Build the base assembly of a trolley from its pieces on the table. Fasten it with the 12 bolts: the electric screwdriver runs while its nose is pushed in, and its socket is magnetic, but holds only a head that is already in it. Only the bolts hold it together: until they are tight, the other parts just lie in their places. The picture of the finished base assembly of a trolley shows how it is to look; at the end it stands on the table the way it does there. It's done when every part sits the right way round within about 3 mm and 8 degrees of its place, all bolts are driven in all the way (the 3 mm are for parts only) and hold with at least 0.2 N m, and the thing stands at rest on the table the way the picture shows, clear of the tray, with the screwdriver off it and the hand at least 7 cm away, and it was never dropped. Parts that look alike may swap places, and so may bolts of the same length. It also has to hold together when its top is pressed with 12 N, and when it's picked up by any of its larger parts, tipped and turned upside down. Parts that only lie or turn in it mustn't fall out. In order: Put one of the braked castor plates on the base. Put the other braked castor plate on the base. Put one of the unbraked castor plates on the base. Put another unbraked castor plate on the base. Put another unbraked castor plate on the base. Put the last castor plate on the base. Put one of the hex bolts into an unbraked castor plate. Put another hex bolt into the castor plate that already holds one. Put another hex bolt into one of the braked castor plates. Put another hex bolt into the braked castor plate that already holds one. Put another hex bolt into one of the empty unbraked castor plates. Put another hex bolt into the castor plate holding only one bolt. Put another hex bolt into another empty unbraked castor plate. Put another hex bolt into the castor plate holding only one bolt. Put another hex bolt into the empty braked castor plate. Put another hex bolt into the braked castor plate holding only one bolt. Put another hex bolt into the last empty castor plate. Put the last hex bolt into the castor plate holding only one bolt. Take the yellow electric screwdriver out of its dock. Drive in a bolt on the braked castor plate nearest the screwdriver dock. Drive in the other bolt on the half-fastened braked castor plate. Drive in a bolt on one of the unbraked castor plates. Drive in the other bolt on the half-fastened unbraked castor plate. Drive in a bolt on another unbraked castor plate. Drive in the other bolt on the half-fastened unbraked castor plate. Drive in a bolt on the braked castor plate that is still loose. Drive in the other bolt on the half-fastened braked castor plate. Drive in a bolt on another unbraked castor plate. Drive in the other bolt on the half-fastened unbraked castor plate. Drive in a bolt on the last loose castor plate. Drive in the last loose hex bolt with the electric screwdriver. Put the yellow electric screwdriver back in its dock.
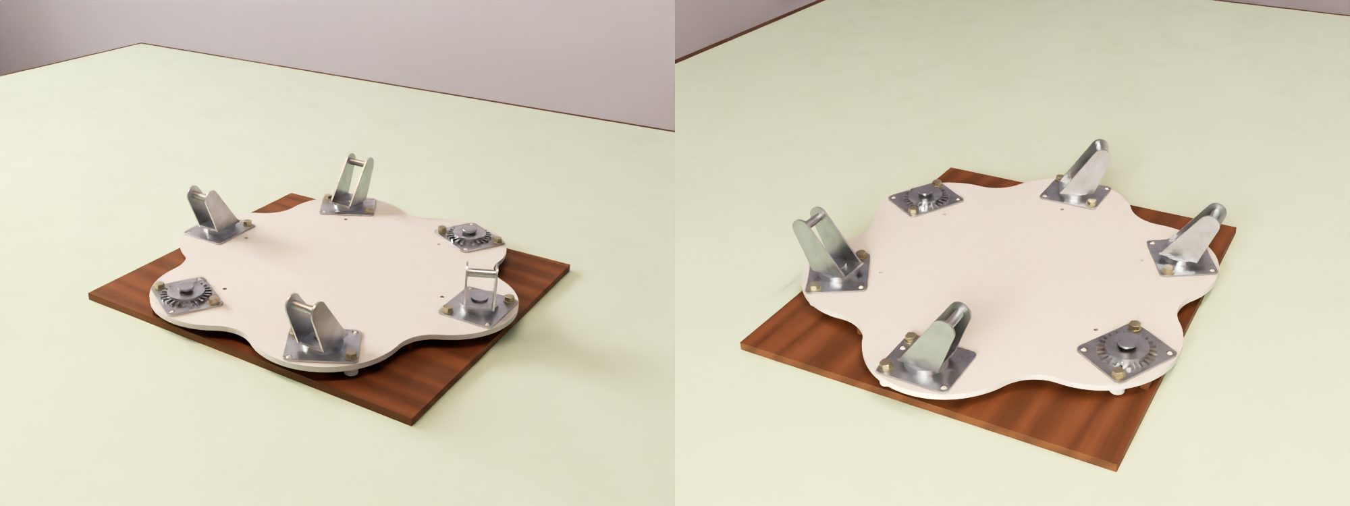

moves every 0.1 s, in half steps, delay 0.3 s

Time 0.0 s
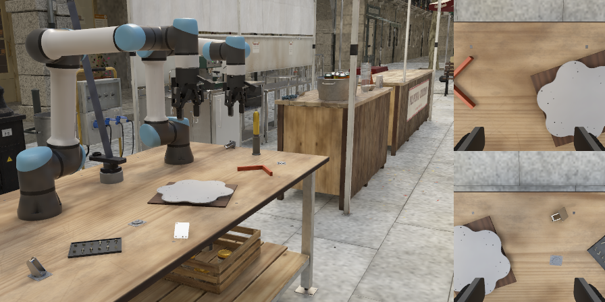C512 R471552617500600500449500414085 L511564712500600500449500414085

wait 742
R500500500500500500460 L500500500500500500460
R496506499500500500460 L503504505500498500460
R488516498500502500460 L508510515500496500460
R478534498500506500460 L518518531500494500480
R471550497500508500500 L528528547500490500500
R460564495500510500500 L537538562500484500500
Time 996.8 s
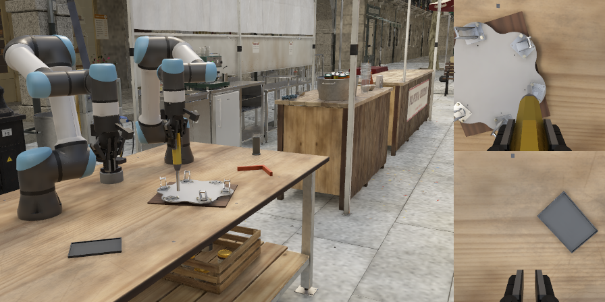C512 R412585590499600500449499414012 L455583661500600501455501411029

hold
hold
hold
hold
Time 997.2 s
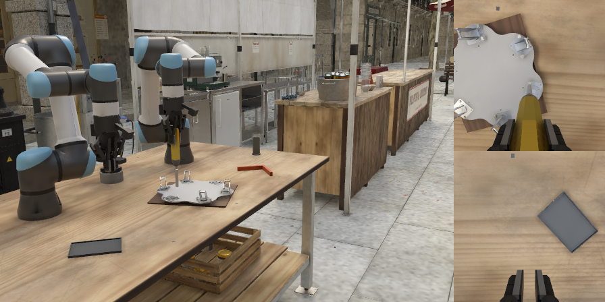C512 R412585590499600500449499414012 L454579659500600501455501411029

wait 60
L500502500
L500510500
L500520500
L500530500
L500530500
L500526500
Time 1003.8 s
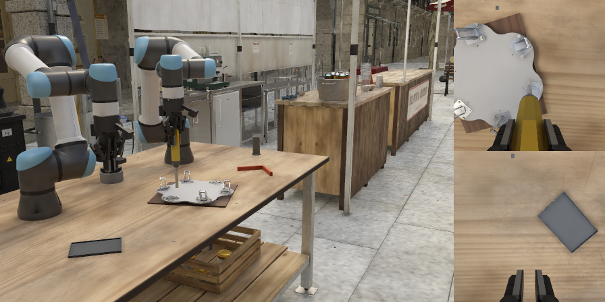C512 R412585590499600500449499414012 L454581659500600501455501411029

L501518498
L500514500
L500510500
L498508499
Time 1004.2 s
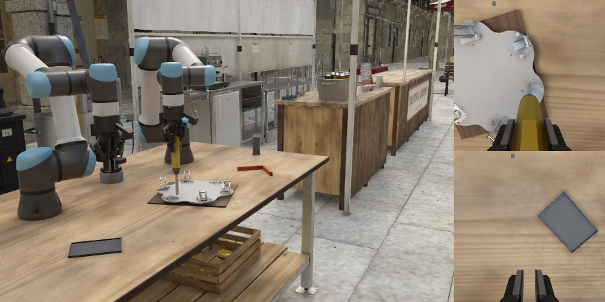C512 R412585590499600500449499414012 L454587659500600501455501411029

L498508499
L498508499
L498510499
L500508500
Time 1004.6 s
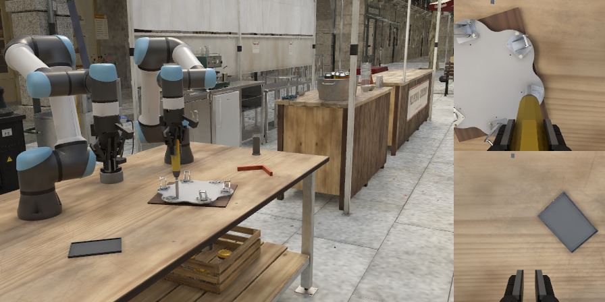C512 R412585590499600500449499414012 L454590659501600502455502411029

L500508500
hold
hold
L500508500
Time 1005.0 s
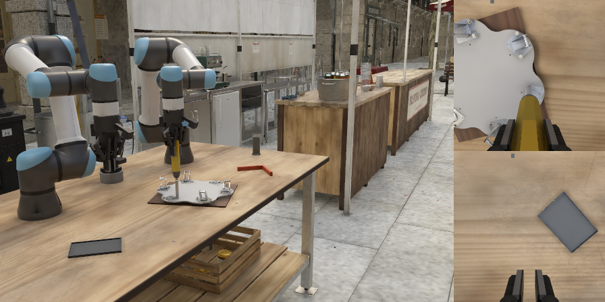C512 R412585590499600500449499414012 L454590659500600502455502411029

L500508500
hold
hold
L500510500
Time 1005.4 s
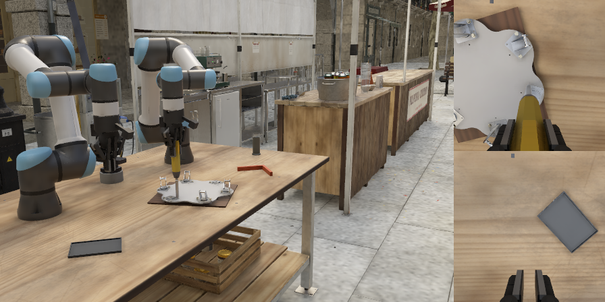C512 R412585590499600500449499414012 L454590659500600501455501411029

hold
hold
hold
hold
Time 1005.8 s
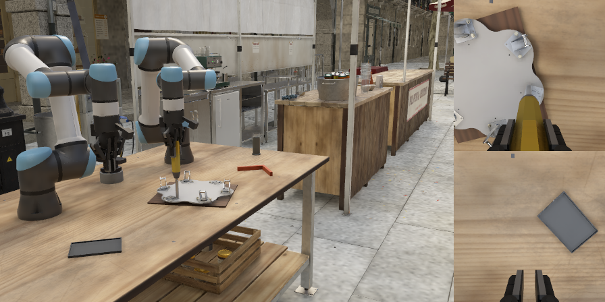C512 R412585590499600500449499414012 L454591659500600501455501411029

L500506503
hold
hold
L502508501
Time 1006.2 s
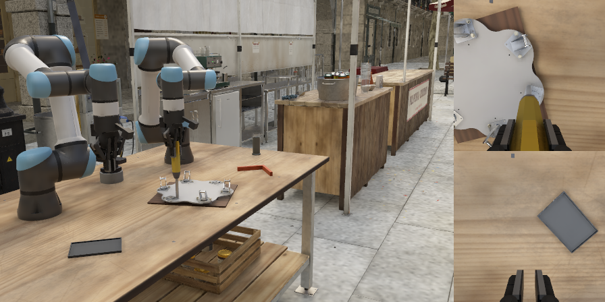C512 R412585590499600500449499414012 L454591659500600501455501411029

hold
L502510501
hold
L499508502
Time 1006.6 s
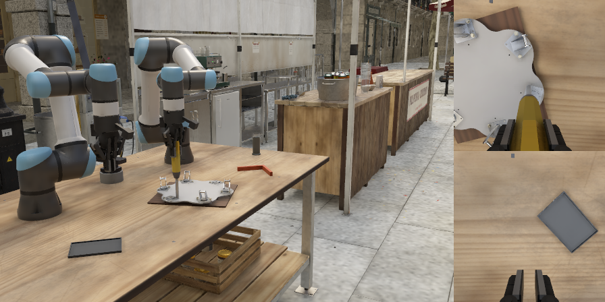C512 R412585590499600500449499414012 L454591659500600501455501411029

hold
hold
hold
hold
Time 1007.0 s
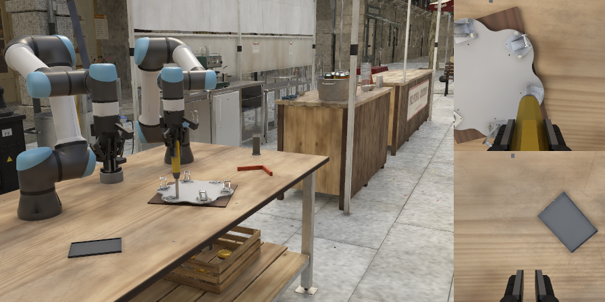C512 R412585590499600500449499414012 L454591659500600501455501411029

hold
hold
hold
hold
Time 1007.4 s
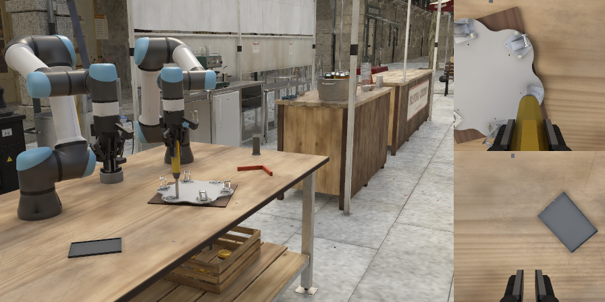C512 R412585590499600500449499414012 L454591659500600501455501411029

hold
hold
hold
L500506500
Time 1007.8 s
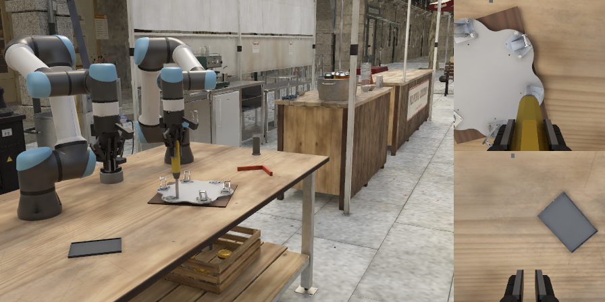C512 R412585590499600500449499414012 L454591659500600501456501410029

hold
hold
hold
hold
hold
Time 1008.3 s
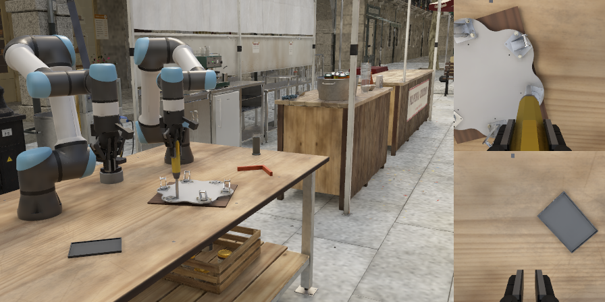C512 R412585590499600500449499414012 L454591659500600501455501411029

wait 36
L499504502
L499500502
L499492502
L500482500
L503464500
L507448498
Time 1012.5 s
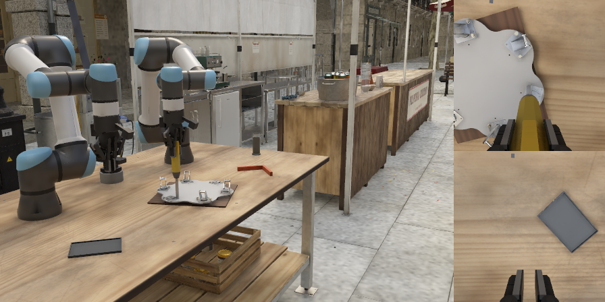C512 R412585590499600500449499414012 L454591659501600501455501411029

L524444496
L542450493
L559466489
L563484487
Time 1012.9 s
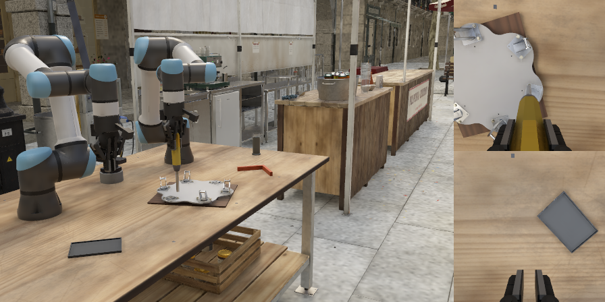C512 R412585590499600500449499414012 L455583659501600501455501411029

L557496490
L544502495
L528508497
L514508496
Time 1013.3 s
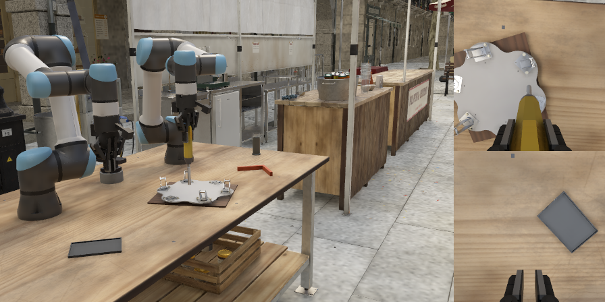C512 R412585590499600500449499414012 L468577656500600501455501411029

hold
hold
hold
hold
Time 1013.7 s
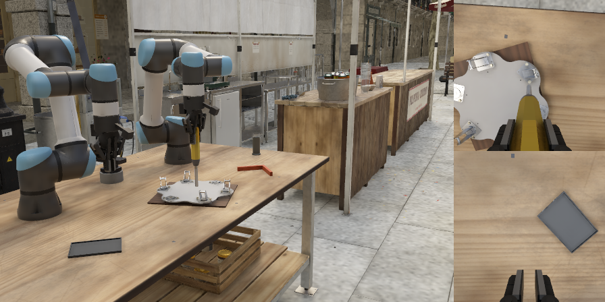C512 R412585590499600500449499414012 L473578655500600501455501411029

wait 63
L500506500
L500516500
L498528499
L498536499
L500534500
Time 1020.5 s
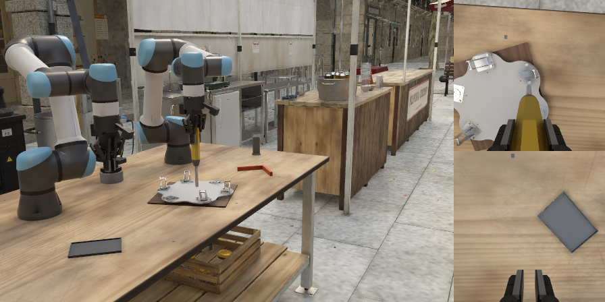C512 R412585590499600500449499414012 L473579655500600501455501411029

L500528500
L501516498
L503512500
L502508501
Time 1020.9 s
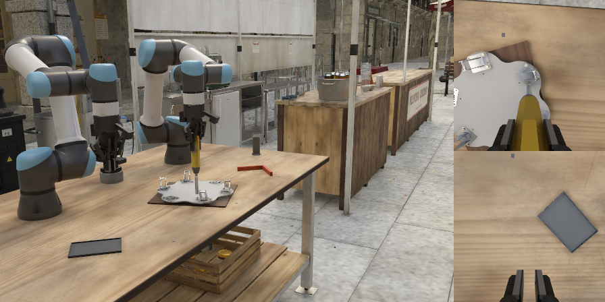C512 R412585590499600500449499414012 L473586655500600502455502411029

L502512501
L500510503
L499510502
L499510502
